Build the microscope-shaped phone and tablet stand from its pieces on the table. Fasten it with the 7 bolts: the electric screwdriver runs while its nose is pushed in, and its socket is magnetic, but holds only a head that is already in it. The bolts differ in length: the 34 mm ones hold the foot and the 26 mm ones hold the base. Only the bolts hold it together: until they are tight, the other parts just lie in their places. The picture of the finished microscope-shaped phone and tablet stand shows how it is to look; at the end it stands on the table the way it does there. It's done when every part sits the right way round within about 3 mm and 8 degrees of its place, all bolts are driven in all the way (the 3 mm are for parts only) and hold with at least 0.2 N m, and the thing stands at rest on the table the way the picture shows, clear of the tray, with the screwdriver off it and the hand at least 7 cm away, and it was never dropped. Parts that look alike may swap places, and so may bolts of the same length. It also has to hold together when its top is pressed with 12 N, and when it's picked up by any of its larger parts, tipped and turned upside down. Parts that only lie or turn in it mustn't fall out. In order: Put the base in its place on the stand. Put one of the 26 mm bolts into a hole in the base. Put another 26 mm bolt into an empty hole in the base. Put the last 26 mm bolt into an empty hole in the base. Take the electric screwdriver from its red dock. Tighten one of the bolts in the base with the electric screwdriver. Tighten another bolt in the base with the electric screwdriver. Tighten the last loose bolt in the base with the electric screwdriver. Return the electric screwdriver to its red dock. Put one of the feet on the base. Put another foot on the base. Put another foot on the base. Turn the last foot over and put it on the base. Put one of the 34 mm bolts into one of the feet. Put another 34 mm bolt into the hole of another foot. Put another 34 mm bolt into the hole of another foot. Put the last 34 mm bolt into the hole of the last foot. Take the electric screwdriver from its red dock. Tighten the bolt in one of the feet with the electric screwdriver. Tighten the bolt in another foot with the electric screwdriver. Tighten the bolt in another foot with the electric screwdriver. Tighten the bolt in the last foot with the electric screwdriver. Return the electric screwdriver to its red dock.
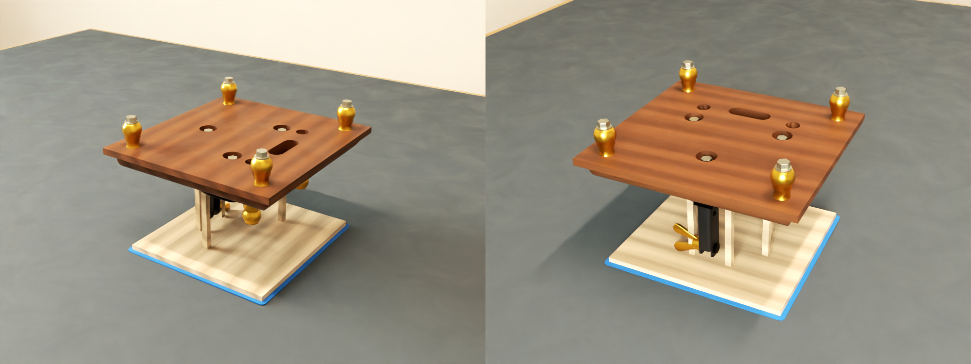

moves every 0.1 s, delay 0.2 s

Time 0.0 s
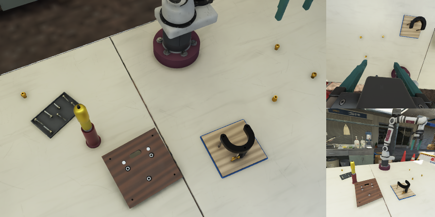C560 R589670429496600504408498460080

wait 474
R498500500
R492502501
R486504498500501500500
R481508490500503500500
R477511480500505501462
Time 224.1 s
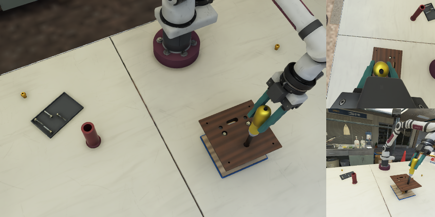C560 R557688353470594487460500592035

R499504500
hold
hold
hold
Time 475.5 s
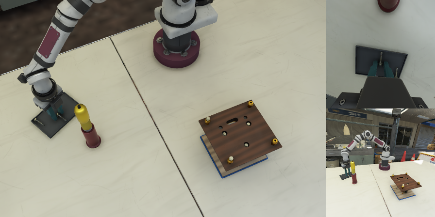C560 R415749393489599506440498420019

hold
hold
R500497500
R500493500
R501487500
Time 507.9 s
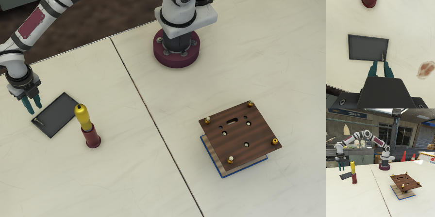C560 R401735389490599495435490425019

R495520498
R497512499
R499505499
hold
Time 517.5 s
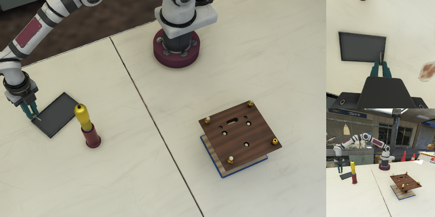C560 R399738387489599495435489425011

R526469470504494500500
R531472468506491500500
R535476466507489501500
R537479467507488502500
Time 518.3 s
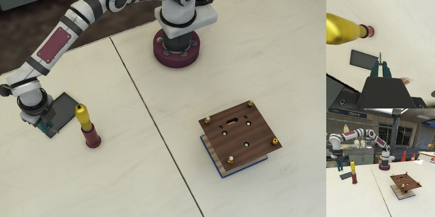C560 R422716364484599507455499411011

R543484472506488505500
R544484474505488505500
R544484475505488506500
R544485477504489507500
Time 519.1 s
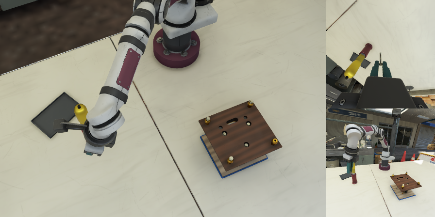C560 R457703344463592513485508401011

R551490487501488508500
R552492489500488508500
R551493489499488508500
R551493490498488508500
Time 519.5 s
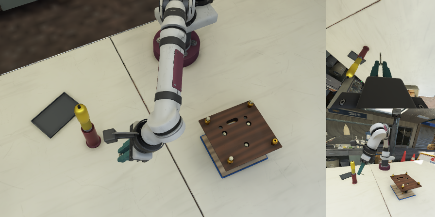C560 R478699338450586507502509400011

R551494492498488508500
R552494496497488507500
R552494500496487507500
R552494503495487507500
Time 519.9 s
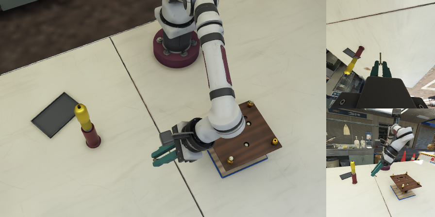C560 R499696334440580495518508402011

R553495504495487507500
R554495506495487506500
R553496507494487506500
R552497508493487506500
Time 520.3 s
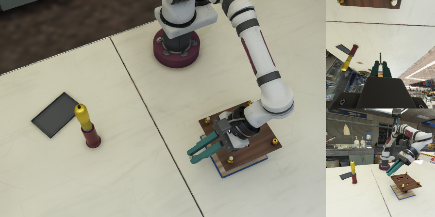C560 R520694335434572478535503407011

R551499510492487505500
R550501513492487504500
R549502515492486503500
R550504518492486503500
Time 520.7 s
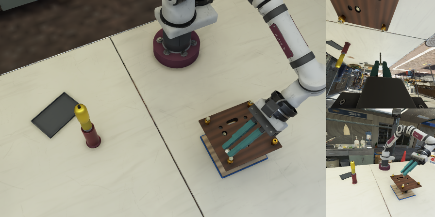C560 R541693339434563458552497415011

R550507521492487502500
R548512522493489501500
R544519523495491501500
R535524520497494500500
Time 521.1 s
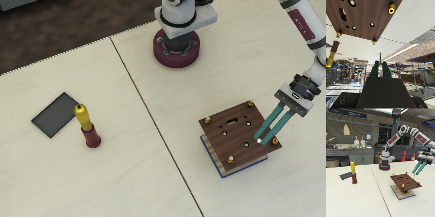C560 R562695347442553439568490427011

R523525513498497500500
R512523506499499499500
R504520502
R500516501
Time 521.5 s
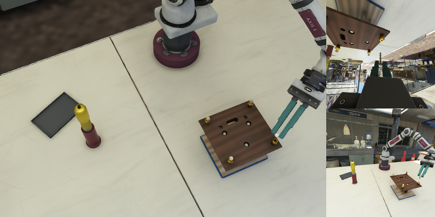C560 R574704354446549432573488433011

R499512500
R500508499
hold
R500500500500499500500
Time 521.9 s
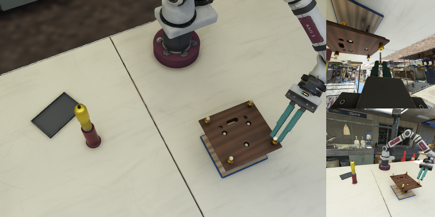C560 R575710354446550432573487433011

hold
R500500500
hold
hold
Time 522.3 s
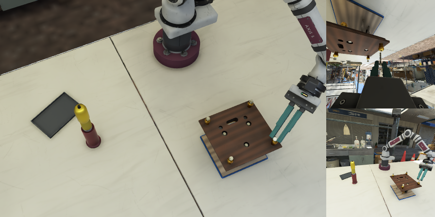C560 R575711354447550431574487434011

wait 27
R501500500
R503500500
hold
R501501500
R500502499
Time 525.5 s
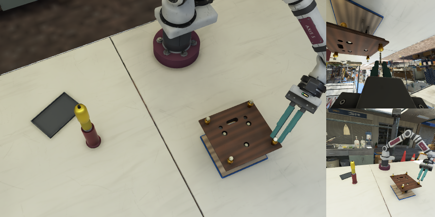C560 R575711354447550431574487434011

R500502499
hold
R500501500
R500501501499500501500
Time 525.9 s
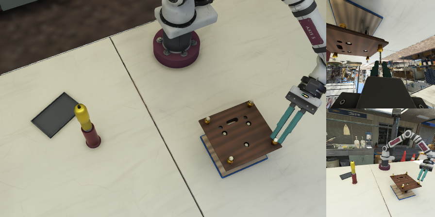C560 R576711354447550431574487434011

R500501502497500503500
R500500502495500505500
R501500502494501506500
R502499502492501506500
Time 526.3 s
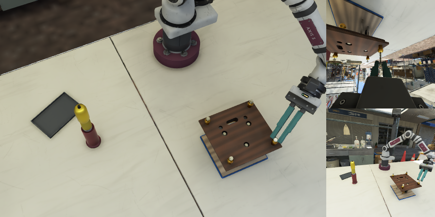C560 R575712354446547430574487434011

R502499503491500506500
R502499502494499505500
hold
hold
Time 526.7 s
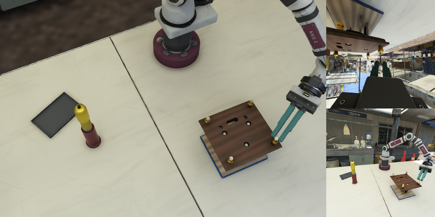C560 R576711355442534426575486435011

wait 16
R500500500499500500500
R500500501495501503500
R501500502491501506500
R502500503489500508500
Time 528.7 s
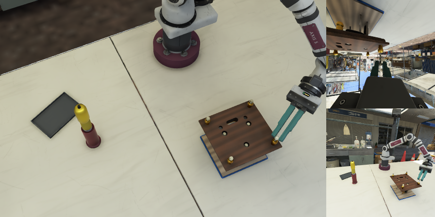C560 R576711355442533425575487436011

R503501503489499509500
R502501503490500508500
R502502502491500507500
R502504502493500505500
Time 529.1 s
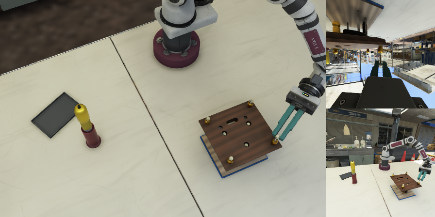C560 R577711356439516422577486437011

R501505502496500504500
R501505501498500502500
R501505501
R501505501
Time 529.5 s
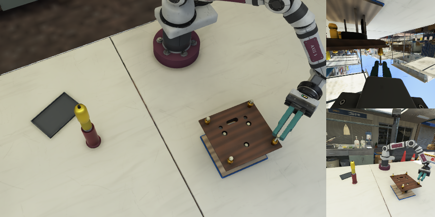C560 R577713356438503421578486439011

R500505500
R500504499
R500503499
R501502500
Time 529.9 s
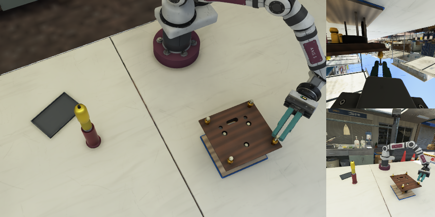C560 R578715357438503421578486439011

hold
R500501500
R499501500
R499502500
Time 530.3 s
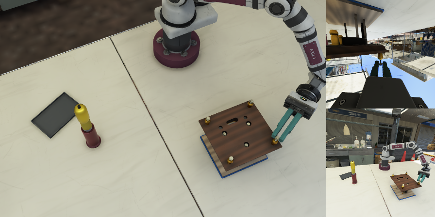C560 R578716357438503421578485439011

R499502500
R499501500500500500514
R500501500500500500508
hold
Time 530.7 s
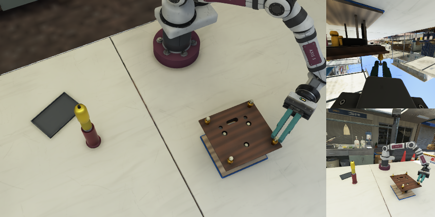C560 R578716357438503421578486439011

hold
hold
hold
hold
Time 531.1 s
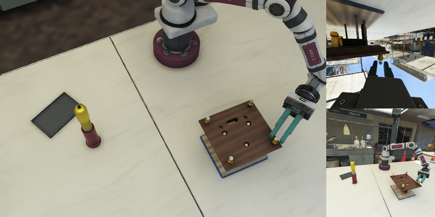C560 R578717357438503421578486439019

hold
hold
hold
hold
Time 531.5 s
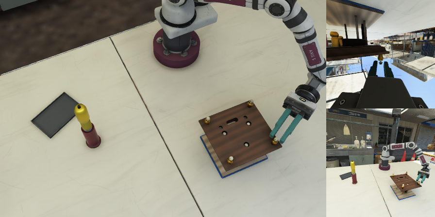C560 R577717357438503421578486439019

hold
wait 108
R501496502
R503490504
R500483503500501499500
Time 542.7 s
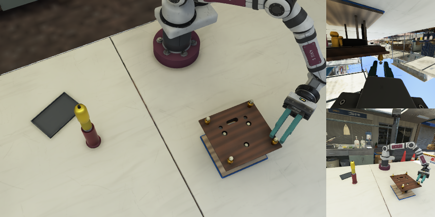C560 R578717357438503421578486439019

R490478499499504498500
R476477494499510494534
R463480490497517488500
R455484490495522483500
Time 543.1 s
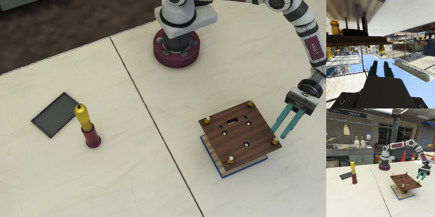C560 R575709357436504423575483436019

R452488491494525480500
R452490493492527478500
R451492493491528477500
R451494494490528478500
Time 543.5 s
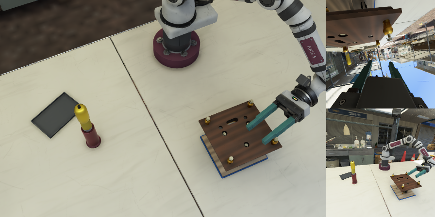C560 R558703353418518446545463419053

R450495495489528478500
R450495497488527479500
R450495498487527479500
R452497500487527480500
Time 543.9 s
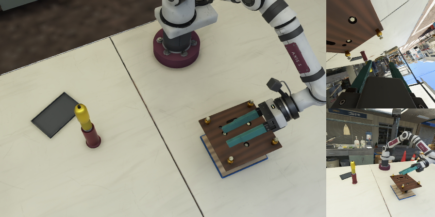C560 R538701350412540476497444417053

R454499503486528481500
R455499505485528482500
R456498506484527482500
R457497508484527483500
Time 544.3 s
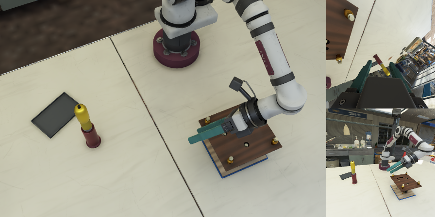C560 R519700350422562499451437440053

R457496511483527484500
R456497513482528485500
R455498514482528485500
R456500514481527486500
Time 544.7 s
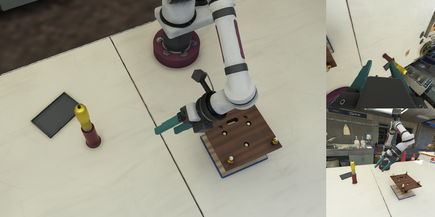C560 R501698353441580509420443480053

R456501514480527488500
R457501515480528489500
R457500517480528489500
R459500518479528490500
